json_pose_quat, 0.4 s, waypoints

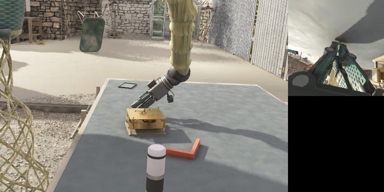R 513 -374 32, -50 52 -69, -72 -69 0, 6. Camera -397 -1291 428, 69 67 -26, 70 -71 5
{"arm": {"position": [0.513, -0.374, 0.032], "rotation": [0.154, -0.846, 0.361, 0.361], "gripper": 0.006}}

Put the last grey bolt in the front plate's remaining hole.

{"arm": {"position": [0.511, -0.381, 0.088], "rotation": [0.137, -0.833, 0.396, 0.363], "gripper": 0.000}}
